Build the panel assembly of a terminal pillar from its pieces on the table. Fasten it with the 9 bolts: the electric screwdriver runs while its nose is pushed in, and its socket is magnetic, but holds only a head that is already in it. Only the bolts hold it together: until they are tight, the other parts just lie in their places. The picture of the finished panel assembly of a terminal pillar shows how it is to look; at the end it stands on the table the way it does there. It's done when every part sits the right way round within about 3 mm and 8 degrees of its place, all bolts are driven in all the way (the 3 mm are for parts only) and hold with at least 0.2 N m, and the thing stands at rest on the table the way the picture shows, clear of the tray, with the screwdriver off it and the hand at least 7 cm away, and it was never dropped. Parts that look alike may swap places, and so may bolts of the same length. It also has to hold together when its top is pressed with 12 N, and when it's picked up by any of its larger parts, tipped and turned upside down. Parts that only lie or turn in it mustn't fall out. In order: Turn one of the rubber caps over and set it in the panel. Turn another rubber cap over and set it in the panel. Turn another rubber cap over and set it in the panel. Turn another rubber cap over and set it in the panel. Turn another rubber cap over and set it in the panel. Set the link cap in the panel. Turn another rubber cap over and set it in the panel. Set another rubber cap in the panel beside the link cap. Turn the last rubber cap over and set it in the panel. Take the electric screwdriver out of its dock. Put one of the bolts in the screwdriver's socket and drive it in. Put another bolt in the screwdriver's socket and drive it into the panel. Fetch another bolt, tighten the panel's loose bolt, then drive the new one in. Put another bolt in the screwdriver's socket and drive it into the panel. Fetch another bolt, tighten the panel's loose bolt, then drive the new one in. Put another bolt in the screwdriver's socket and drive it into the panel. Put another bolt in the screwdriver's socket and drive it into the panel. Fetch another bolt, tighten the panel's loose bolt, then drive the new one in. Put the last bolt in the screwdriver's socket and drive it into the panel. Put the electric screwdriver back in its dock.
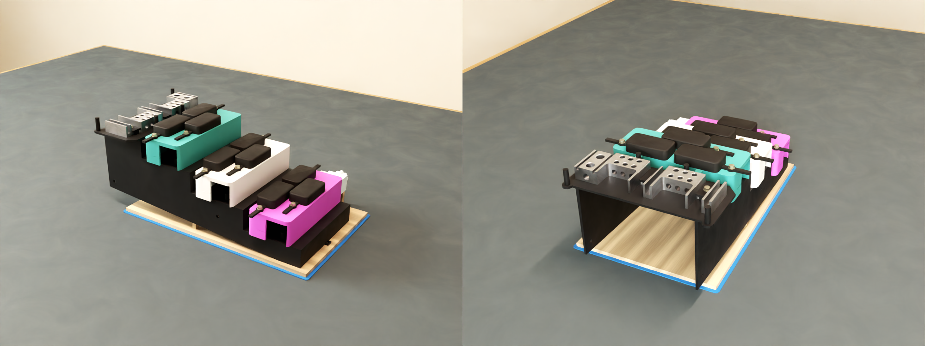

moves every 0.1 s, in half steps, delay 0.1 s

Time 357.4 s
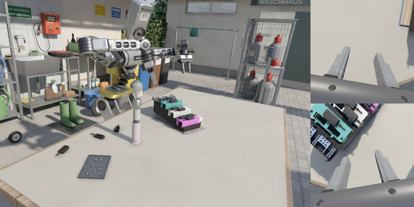C519 R504573547534594501501500400044e418527521 L562574648517594471414500449044e546544733

R491500494 L500500490500502500500 B497500487
R484500491500504500500 L501500482500504500500 B496500480
R480500489500506500500 L500500478500506500500 B494500473
R478500490500506500500 L498500478500506500500e511490482 B492500467
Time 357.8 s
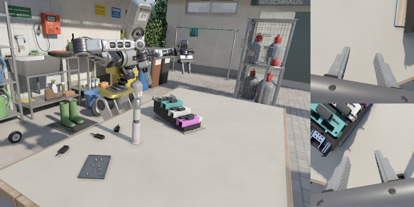C519 R495573543533594498494500400044e410529523 L561574641515594470410500455044e549544728

R478500492500506500500e478524502 L496500478500506500500 B490500461
R478500492500506500500 L496500478500506500500e509494480 B489501455
R478500492500506500500 L496500478500506500500 B488501449
R480498493500506500500 L496498478500506498500 B487501444
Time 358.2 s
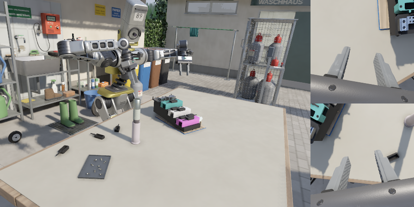C519 R473573539533594492477500403044e388533531 L555573624510594468404500472044e557543713

R479502496 L494502481 B486501439
R481500497500504500500 L492500481500504500500 B485501434
R484500499500506500500 L493500483500504500500 B484501430
R484500499 L493498485500504500500 B483501427
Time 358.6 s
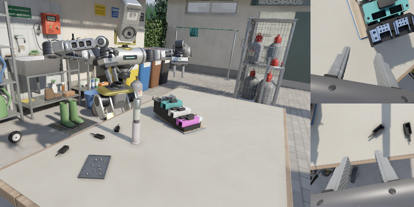C519 R443573540531594485455501411044e359537550 L541574604502594466400500494044e563542691

R486500499500502500500 L494500489500504500500 B482501424
R488500500500502500500 L492500491 B481501422
R490500502500504502500 L493500493498502500500 B481501420
R492500503 L495500495 B481502418
